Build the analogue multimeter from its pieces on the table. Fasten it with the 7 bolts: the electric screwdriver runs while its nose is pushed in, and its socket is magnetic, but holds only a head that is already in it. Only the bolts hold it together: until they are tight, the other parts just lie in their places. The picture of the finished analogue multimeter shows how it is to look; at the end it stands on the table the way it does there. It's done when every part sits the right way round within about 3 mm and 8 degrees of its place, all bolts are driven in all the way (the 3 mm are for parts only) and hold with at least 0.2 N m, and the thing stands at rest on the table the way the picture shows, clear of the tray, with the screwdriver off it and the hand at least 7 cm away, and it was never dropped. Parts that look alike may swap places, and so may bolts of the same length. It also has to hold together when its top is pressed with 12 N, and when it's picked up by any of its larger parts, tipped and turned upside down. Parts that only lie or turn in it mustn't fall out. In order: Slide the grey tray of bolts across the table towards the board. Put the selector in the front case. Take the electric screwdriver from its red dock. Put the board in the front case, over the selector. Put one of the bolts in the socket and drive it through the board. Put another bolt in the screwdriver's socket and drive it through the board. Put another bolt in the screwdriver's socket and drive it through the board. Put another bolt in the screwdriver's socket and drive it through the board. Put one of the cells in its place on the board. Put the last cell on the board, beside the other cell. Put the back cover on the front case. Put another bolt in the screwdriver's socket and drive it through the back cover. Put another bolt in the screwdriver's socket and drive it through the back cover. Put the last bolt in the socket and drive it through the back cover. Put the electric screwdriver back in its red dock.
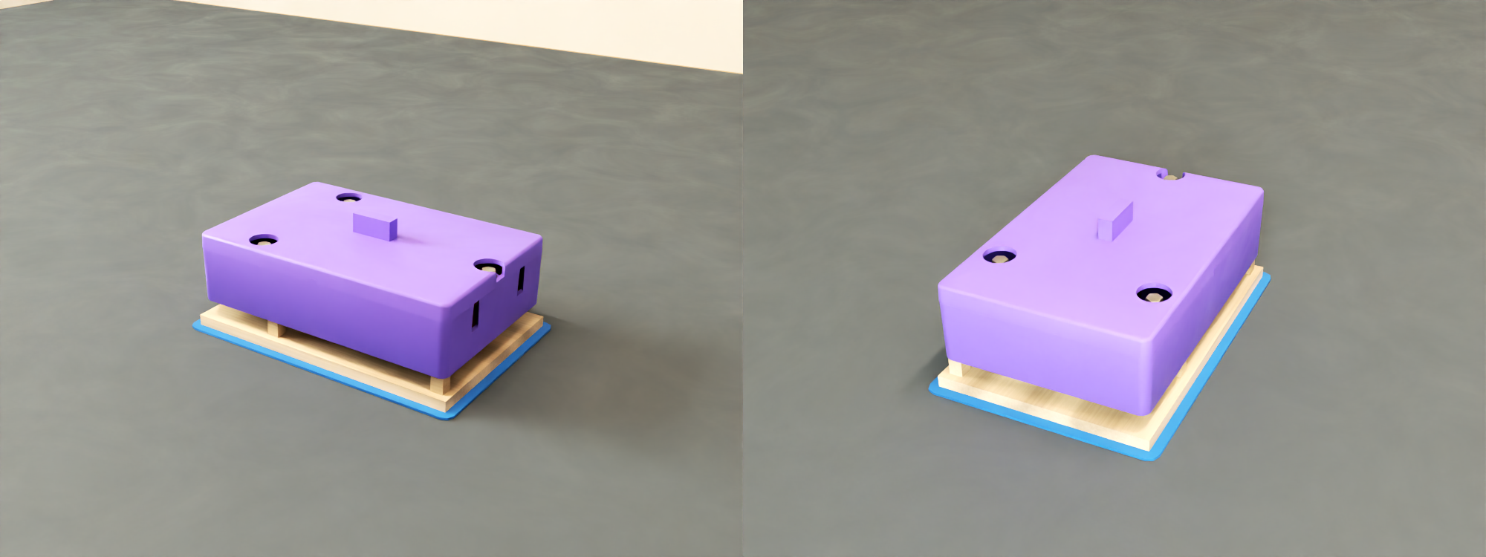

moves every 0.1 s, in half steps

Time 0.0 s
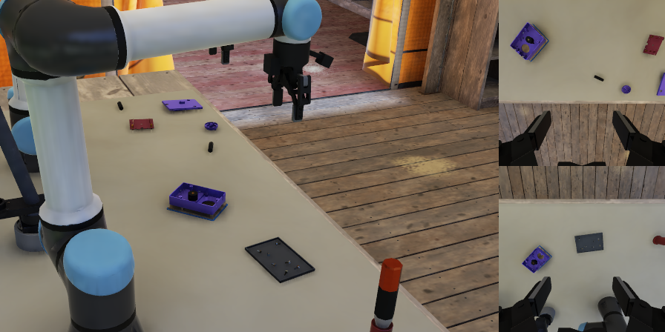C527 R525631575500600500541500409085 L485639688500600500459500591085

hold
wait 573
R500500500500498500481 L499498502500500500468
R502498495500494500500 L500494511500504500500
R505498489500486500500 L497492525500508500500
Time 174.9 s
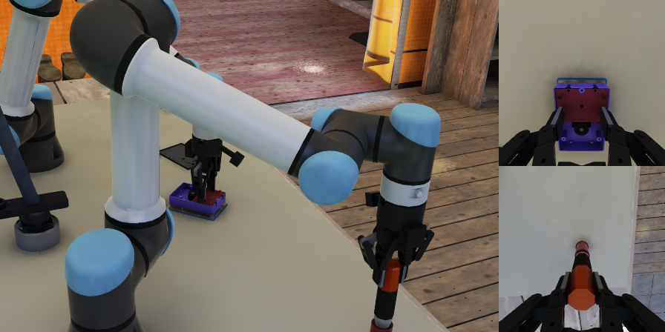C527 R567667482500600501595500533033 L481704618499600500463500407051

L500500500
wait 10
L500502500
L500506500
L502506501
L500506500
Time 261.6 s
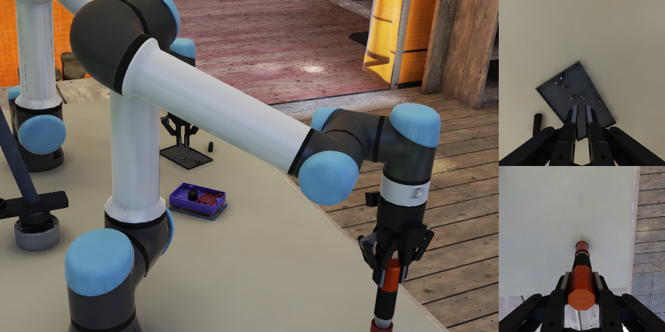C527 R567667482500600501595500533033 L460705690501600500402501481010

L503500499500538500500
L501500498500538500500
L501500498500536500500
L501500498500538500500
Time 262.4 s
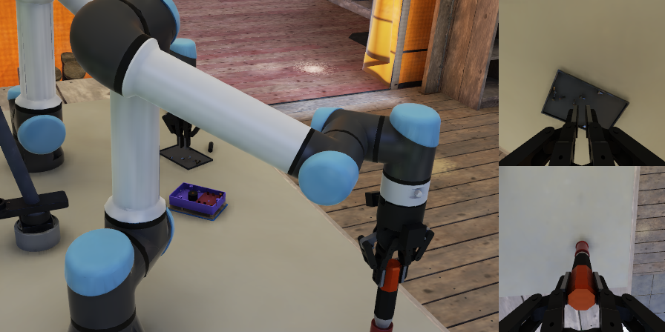C527 R567667482500600501595500533033 L460705689501600500407501538010

L501500498500538500500
L501502498500538500500
L503502499500538500500
L503500499500538500500
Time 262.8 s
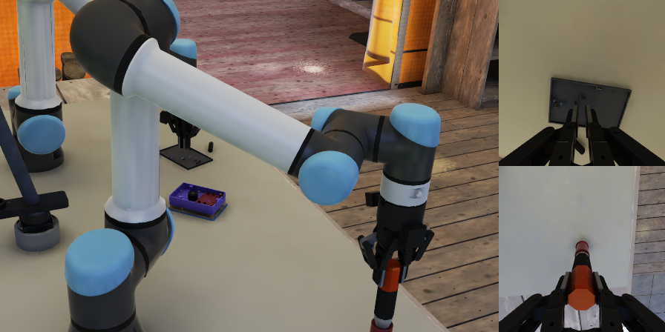C527 R567667482500600501595500533033 L461705689501600500422501562010

L503500499500538500500
L501500498500536500500
L501502498500536500500
L501502498500538500500
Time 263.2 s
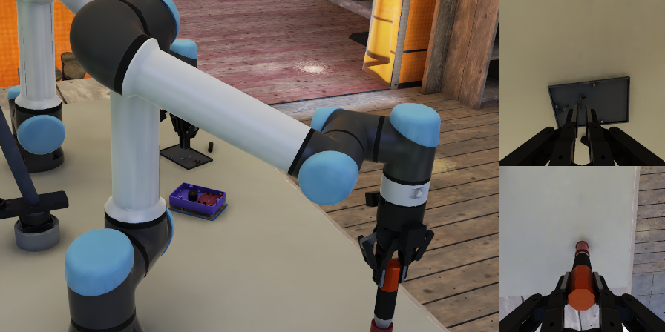C527 R567667482500600501595500533033 L461705688501600500443501582010

L501502498500538500500
L501500498500538500500
L500500500500536500500
L500500500500538500500
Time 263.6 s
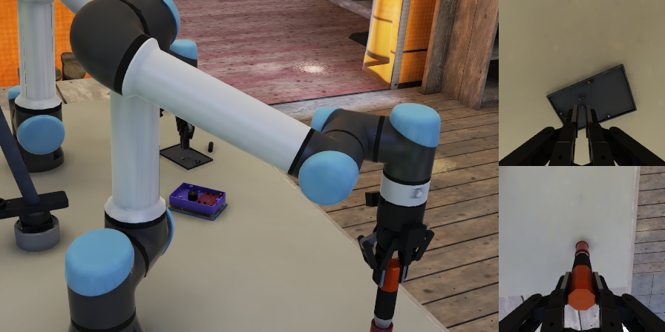C527 R567667482500600501595500533033 L461705688501600499468501595010

L501500498500538500500
L503500499500538500500
L503500499500538500500
L501502498500538500500
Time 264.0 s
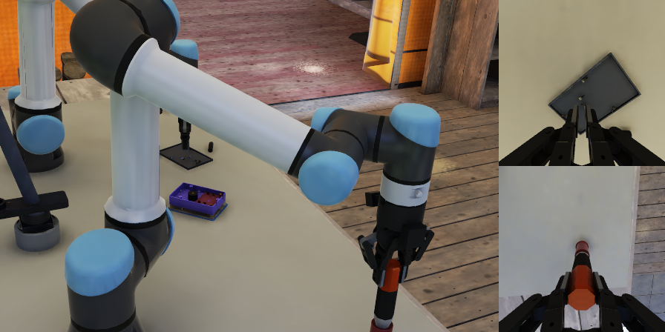C527 R567667482500600501595500533033 L462705688501600499497501600010

L501502498500536500500
L501502498502536501500
L501500498502538501500
L503500499500538500500
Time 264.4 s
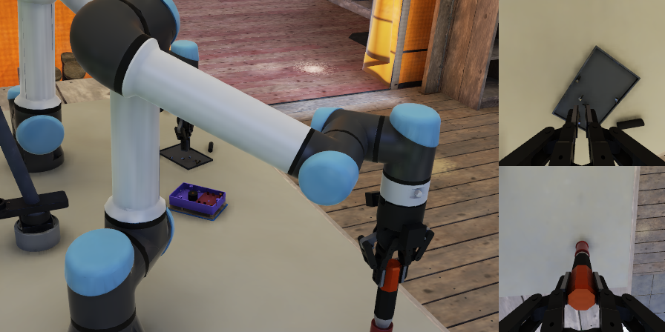C527 R567667482500600501595500533033 L462706688500600500525500597010

L502502501500538500500
L500502500500536500500
L501500498500538500500
L501500498500538500500
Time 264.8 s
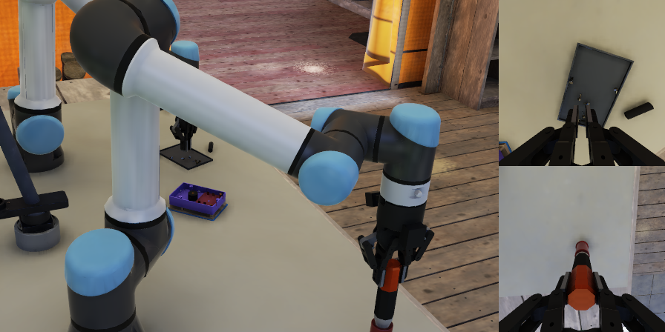C527 R567667482500600501595500533033 L462706687500600500552500586010

L501502498500538500500
L501500498500536500500
L501500498500536500500
L501500498500538500500
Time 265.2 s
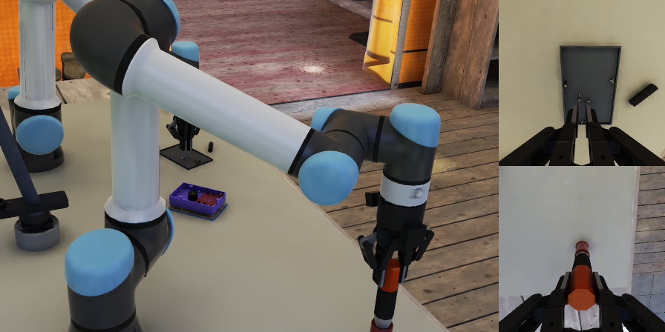C527 R567667482500600501595500533033 L462706687500600500573500568010

L501500498500538500500
L500500500500538500500
L502502501500536500500
L503502499500536500500
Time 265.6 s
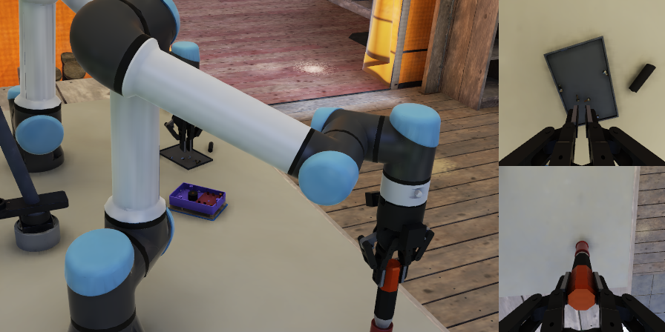C527 R567667482500600501595500533033 L462706687500600500590500544010

L501502498500538500500
L501500498500538500500
L501500498500538500500
L501502498500536500500
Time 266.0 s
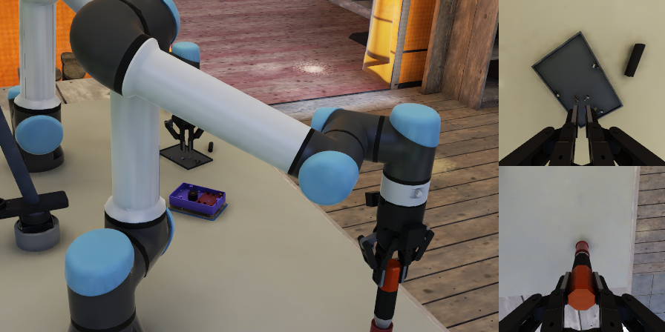C527 R567667482500600501595500533033 L463706687500600500599500517010

L502502501500536500500
L502502501500538500500
L501500498500538500500
L501502498500538500500
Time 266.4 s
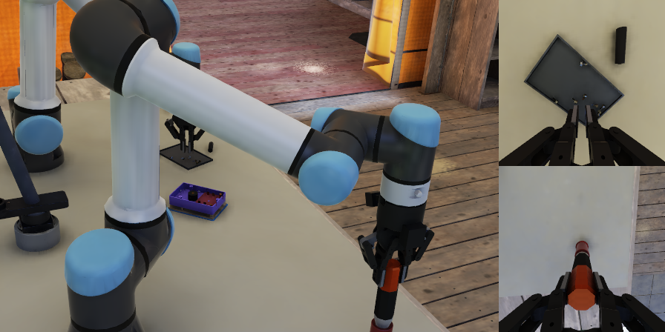C527 R567667482500600501595500533033 L463707686500600500599500488010

L500502500500536500500
L500502500500534500500
L500500500500530500500
L500500500500520500500
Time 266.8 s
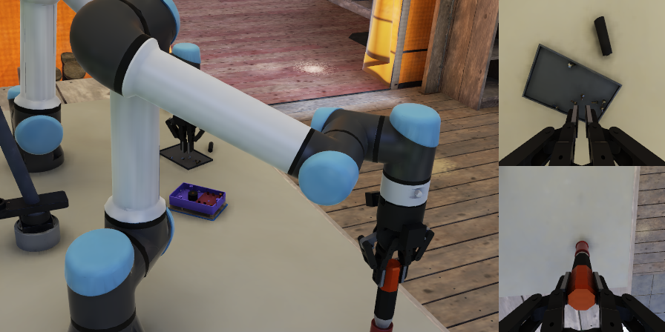C527 R567667482500600501595500533033 L463707686500600500594500465010

L500500500500514500500
hold
hold
hold
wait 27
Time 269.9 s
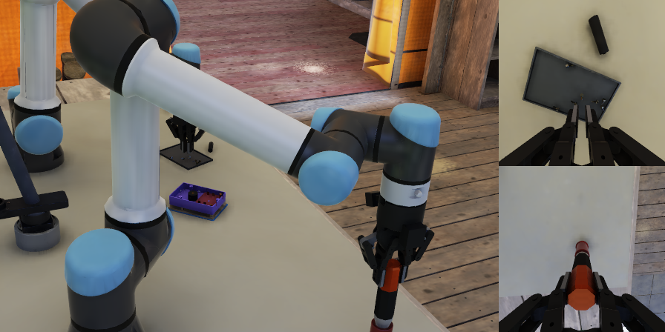C527 R567667482500600501595500533033 L463707686500600500592500461010

L499502502500500500504
L502506505
L504508506500502500497
L504508506
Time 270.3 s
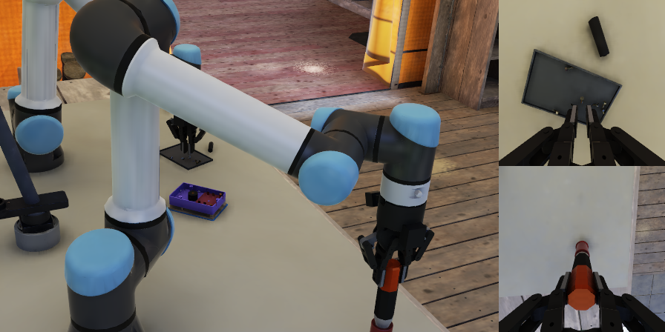C527 R567667482500600501595500533033 L463708687500600500592500460011

L503508508500502500500
L503508508
L503508508500502500500
L503508508
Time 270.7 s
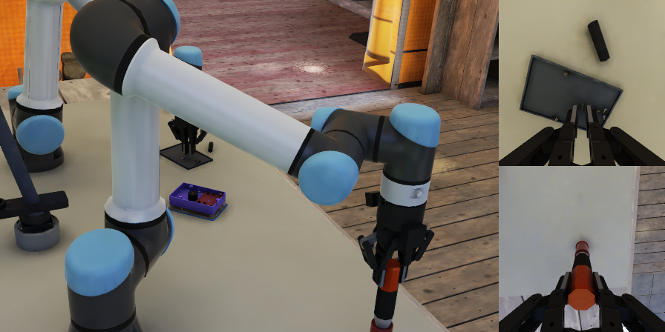C527 R567667482500600501595500533033 L464710689500600500591500459011

L503508508500502500500
L504508506
L504506506
L502508505
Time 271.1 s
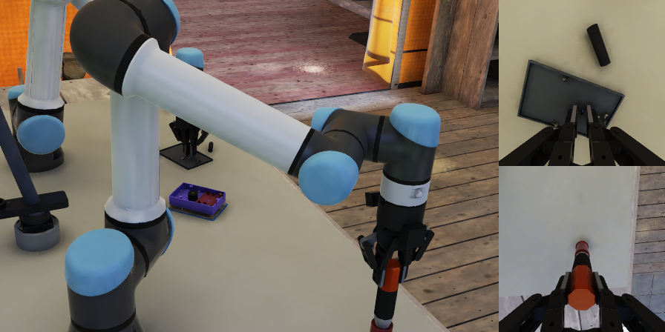C527 R567667482500600501595500533033 L465712691500600500591500458011

L500510504
L499510502
L500506500
L501504498
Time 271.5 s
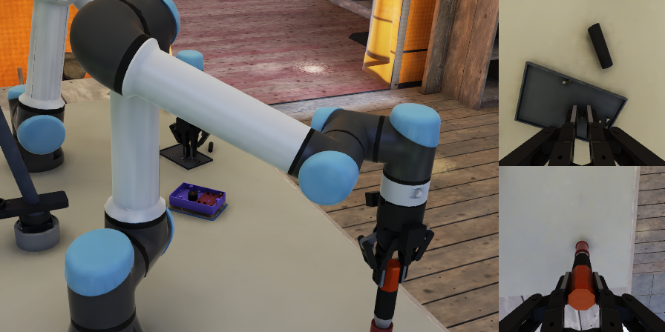C527 R567667482500600501595500533033 L465714691500600500591500458011

L501504498
L500504500
L500504500
L500500500
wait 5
L500500500500500500494
